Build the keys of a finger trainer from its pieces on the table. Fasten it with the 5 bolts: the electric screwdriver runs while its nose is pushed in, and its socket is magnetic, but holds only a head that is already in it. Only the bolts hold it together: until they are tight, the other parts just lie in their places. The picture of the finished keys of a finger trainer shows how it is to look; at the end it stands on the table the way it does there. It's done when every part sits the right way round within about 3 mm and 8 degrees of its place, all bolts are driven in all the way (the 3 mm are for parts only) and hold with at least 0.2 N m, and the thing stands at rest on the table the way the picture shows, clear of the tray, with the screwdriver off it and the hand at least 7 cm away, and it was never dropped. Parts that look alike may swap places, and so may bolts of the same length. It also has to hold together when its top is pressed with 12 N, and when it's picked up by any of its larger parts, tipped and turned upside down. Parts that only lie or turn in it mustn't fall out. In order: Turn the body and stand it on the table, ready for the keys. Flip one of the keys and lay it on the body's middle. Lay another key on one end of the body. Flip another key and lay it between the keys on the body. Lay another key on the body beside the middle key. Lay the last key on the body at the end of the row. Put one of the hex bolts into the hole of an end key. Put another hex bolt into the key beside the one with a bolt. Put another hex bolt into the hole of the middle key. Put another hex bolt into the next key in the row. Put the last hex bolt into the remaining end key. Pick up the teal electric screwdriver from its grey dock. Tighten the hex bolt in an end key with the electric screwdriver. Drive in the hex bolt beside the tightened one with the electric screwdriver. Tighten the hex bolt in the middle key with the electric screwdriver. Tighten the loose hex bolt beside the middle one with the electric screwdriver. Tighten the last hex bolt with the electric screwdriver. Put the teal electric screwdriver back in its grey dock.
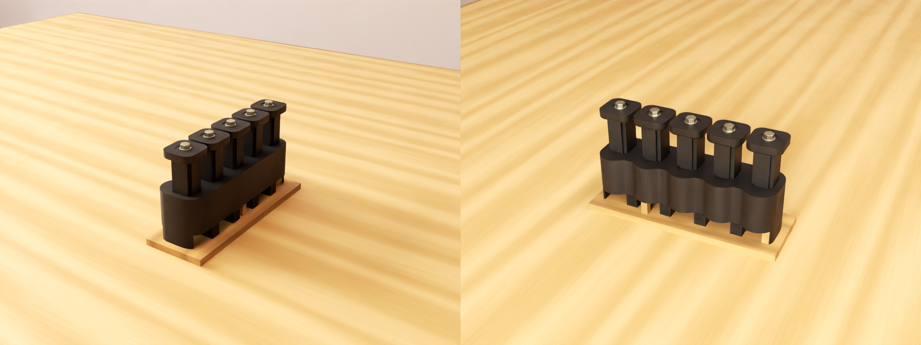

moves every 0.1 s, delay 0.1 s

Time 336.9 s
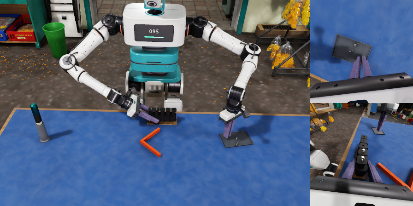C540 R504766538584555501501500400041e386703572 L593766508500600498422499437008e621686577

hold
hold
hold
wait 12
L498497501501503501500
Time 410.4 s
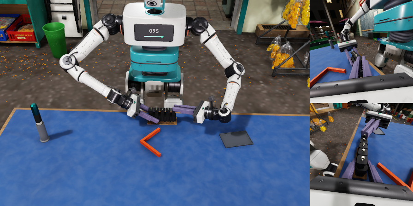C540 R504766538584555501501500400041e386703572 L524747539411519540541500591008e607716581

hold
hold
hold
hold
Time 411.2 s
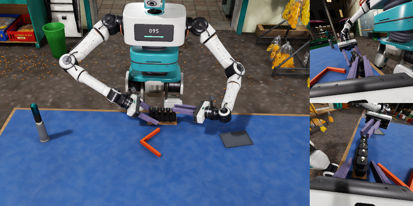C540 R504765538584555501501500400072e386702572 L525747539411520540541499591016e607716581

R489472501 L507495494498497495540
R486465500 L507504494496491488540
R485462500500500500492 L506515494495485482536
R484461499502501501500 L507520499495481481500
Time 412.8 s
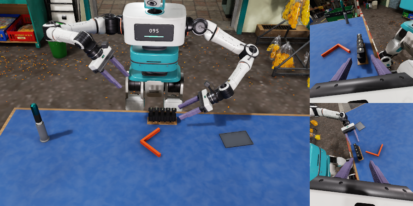C540 R461698528560580500458532415064e370662581 L532755538416555499499500600076e627699601

R453494486508512509500e499490504
R449499486508512510500
R448501487507512510500
R447502486507513510500
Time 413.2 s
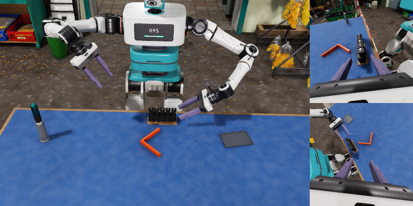C540 R440695522548588501439534429064e369658582 L532755538416555499499500600076e626699601

R444501485507514510500
R445501484506514510500
R448502485505513510500
R449502486505513510500e505491495
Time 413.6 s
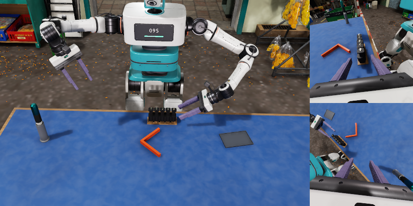C540 R416695515536593500421530447064e370657583 L532755538416555499499500600076e626699601

R448502486504514511500
R448503486503514511500 L500500500
R449506486503514510500
R448509486503514510500
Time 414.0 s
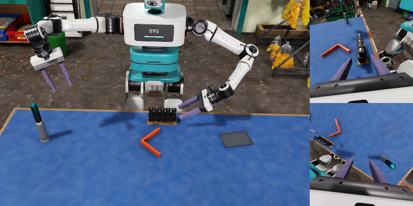C540 R393696509522598500408521467064e372654580 L532755538416555499499500600076e627699601

R446511486503515511500
R448511485502515511500
R451510485501513510500
R461508487500510509500
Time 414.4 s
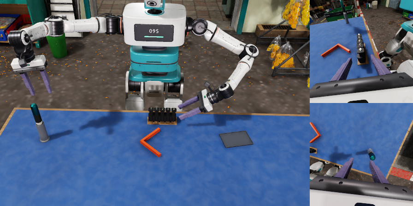C540 R371699503508600501401508489064e376653575 L532755538416555499499500600076e627699601

R472506491500507507500
R484504495500504504500
hold
hold
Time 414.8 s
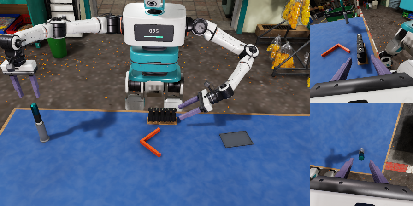C540 R361701500501600501400501499064e381652569 L532755538416555499499500600076e627699601

hold
hold
R500500499
hold
hold
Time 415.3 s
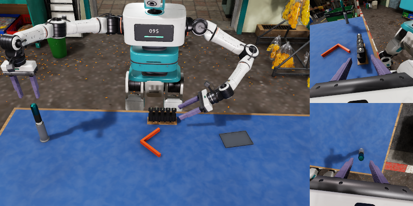C540 R361702499501600501400501499064e381652569 L532755538416555499499500600076e627699601

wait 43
R500501500 L499500500
R500505500500503500500 L495503500
R500510501500507500484 L491506500
R500518502500511500500 L493505500
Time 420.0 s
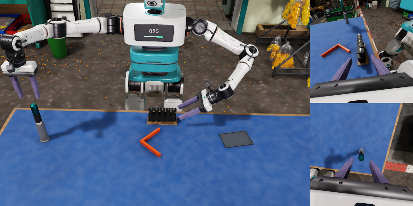C540 R361702499501600501400501500064e381653569 L531755538416555499499500600076e626700601

R500526502499514500500 L497502500500500500480
R500533502499510500500 L489507500
R500538502500505500500 L479514500
R500538500 L475517499
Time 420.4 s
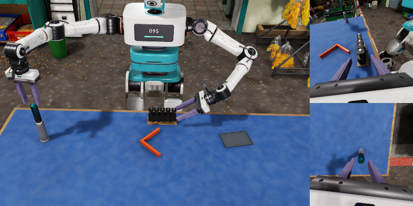C540 R361713500500600500401500517048e376658573 L527758538416554499499500600076e625702599

R500534499 L476517499
R500526499e498506501 L481513500e491509491
R500517500 L486508500
R501508500 L493504500
